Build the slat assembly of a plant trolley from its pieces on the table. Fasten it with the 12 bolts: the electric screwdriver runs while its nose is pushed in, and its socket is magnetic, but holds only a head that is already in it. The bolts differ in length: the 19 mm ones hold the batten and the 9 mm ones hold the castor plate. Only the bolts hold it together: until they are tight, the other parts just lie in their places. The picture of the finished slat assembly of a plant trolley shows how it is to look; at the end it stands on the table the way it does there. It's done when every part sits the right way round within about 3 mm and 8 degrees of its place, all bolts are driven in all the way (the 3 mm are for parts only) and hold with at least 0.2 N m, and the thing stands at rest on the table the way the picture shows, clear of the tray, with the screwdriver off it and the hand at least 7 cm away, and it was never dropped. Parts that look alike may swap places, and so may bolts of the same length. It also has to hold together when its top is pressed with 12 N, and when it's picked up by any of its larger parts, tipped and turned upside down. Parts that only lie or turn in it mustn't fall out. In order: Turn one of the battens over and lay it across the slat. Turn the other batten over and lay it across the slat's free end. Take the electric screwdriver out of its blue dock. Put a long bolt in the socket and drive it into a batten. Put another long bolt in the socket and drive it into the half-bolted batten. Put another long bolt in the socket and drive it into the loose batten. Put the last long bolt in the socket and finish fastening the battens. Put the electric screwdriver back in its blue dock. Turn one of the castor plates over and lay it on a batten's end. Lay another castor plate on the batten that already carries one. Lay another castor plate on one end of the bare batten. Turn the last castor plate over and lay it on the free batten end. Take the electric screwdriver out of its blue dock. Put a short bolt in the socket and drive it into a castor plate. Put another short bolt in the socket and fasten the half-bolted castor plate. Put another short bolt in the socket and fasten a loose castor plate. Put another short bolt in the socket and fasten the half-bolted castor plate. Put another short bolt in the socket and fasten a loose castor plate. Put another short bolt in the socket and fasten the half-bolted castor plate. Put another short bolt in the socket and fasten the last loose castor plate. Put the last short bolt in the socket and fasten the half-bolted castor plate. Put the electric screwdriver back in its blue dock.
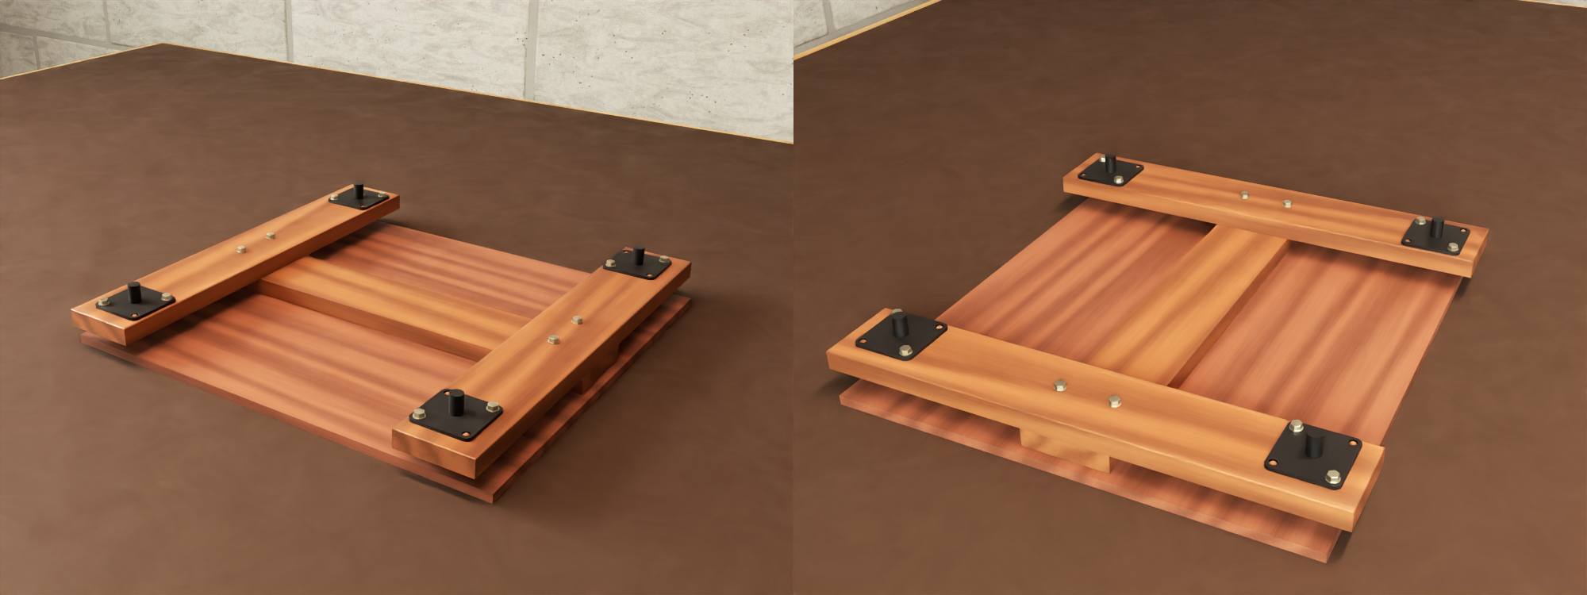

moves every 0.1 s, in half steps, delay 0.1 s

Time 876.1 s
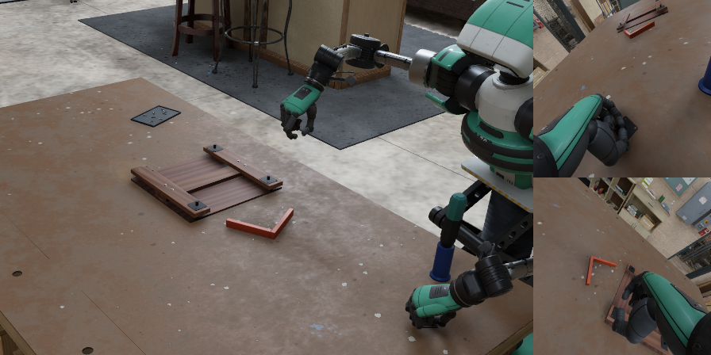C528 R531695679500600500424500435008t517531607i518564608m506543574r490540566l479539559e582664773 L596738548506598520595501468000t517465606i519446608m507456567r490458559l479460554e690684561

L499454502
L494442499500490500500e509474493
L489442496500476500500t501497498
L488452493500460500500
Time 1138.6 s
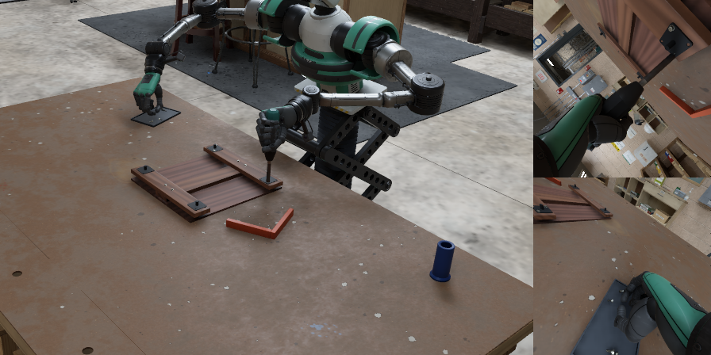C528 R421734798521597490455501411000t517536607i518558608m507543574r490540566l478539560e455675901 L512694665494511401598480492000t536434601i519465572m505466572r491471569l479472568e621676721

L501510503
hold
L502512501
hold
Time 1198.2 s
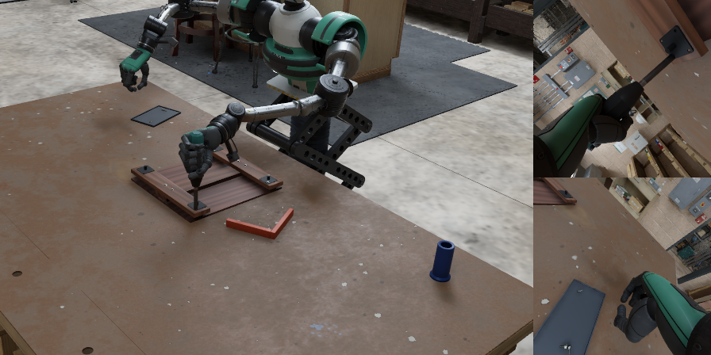C528 R405717805500600500437500422000t518537606i518558608m506544574r490540566l479539559e431670909 L469695626512510401598480510000t537435602i520465572m505466572r491471569l479472567e554682724

hold
hold
hold
hold
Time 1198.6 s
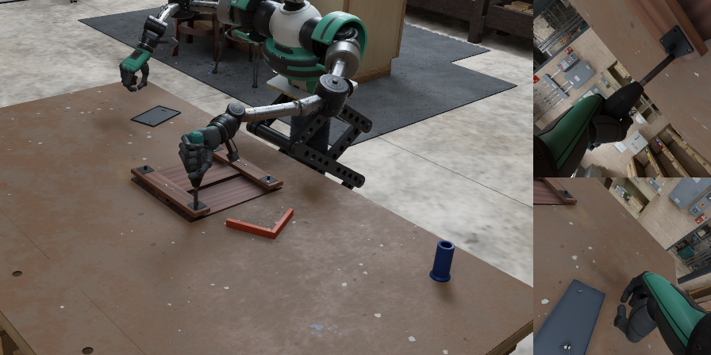C528 R405717805500600500437500422000t518537606i518558608m506544574r490540566l479539559e431670909 L469695626512510401598480510000t537435602i520465572m506466571r491471569l479472568e554682724

hold
Lm500490483
hold
Li501491480
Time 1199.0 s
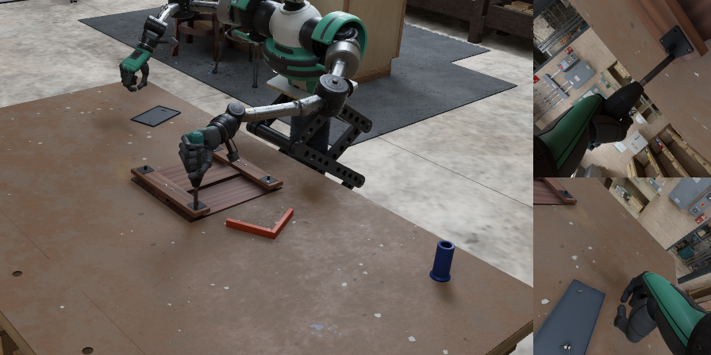C528 R405717805500600500437500422000t518537606i518558608m506544574r490540566l479539559e431670909 L469695626512510401598480510000t537435602i520465572m506466571r491471569l479472568e554682724

hold
hold
hold
hold
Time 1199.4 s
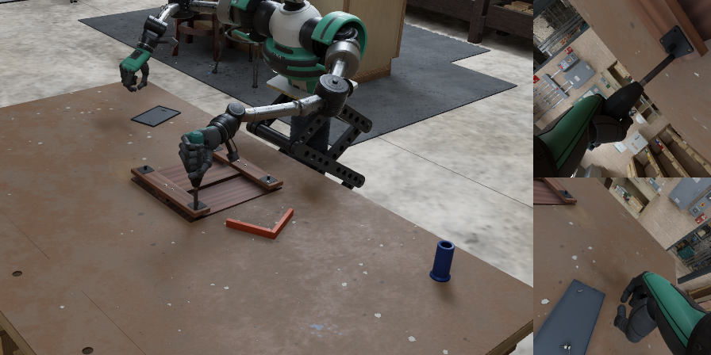C528 R405717805500600500437500422000t518537606i518558608m506544574r490540566l479539559e431670909 L469695626512510401598480510000t536435602i519465572m506466571r491471569l479472567e554682724

hold
Lt498493495r498489481l499487479
Lm499490483
R503504495500492500500
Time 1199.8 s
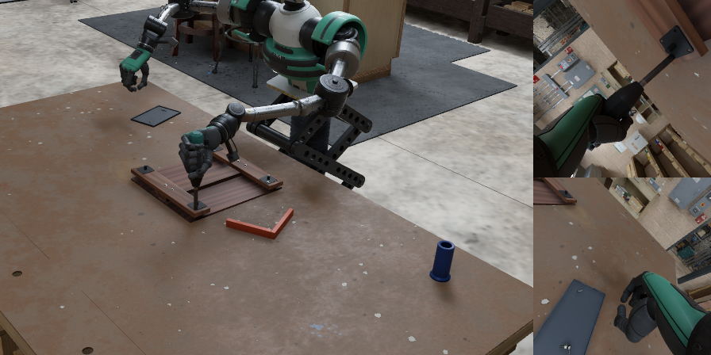C528 R405717805500600500437500422000t518537606i518558608m506544574r490540566l479539559e431670909 L469695626512510401598480510000t536435602i519465572m506466571r491471569l479472567e554682724

R505508487499480497500 Li502492480
R509512482500466493500
R510516476501454491500 Lr499489481
R511518474500446488500
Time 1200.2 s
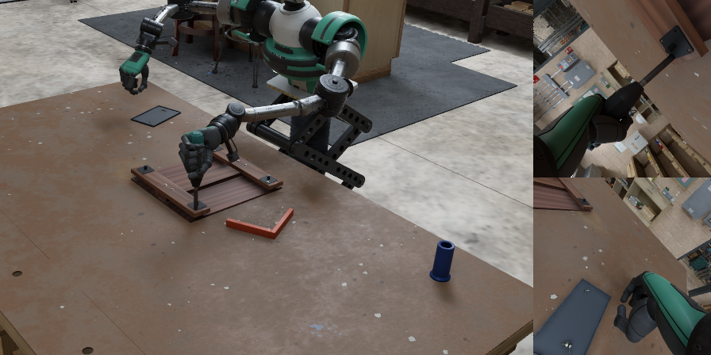C528 R407719802503600500452502412000t518537606i518558608m506544574r490540566l479539559e430671908 L469695626512510401598480510000t537434601i520465572m505466572r491471569l479472567e554682724

R512520472500444488500 Lt497494497m500490483
R512518472500444488500e484508460
R513516471500444488500 Ll498487480
R512514468498444487500
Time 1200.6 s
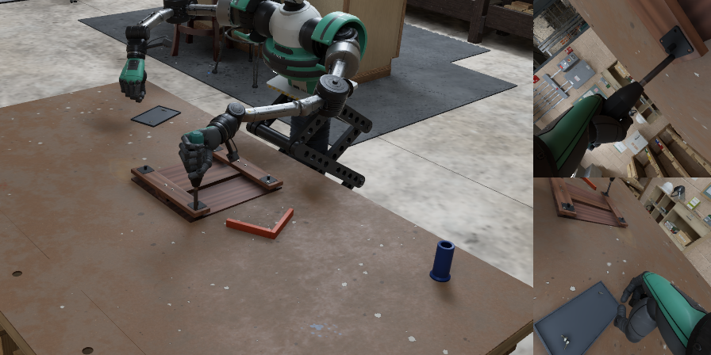C528 R409722797510599503486505401000t518537606i518558608m506544574r490540566l479539559e428673901 L469695626512510401598480510000t537435602i520465572m505466571r491471569l479472567e554682724

R515516467498444487500
R514520469499444490500
R515520472499444490500
R513522478501452491500 Lm501490483
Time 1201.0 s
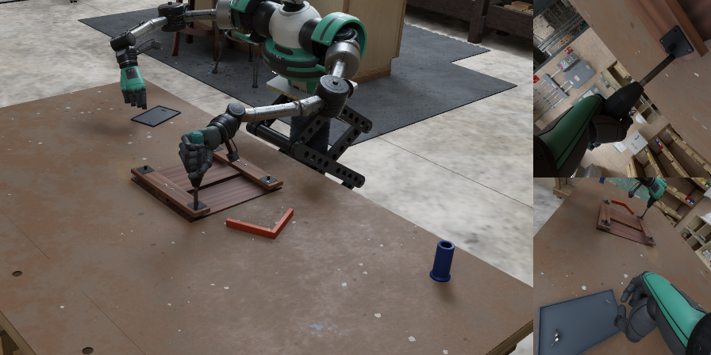C528 R413726790517598509531503405000t518537606i518558608m506544574r490540566l479539559e425677888 L469695626512511401598480510000t536435602i520465572m505466572r491471569l479472567e554682724

R510524483500464493500
R504530489500480496500e503508464
R501536494501492498500
R499530497
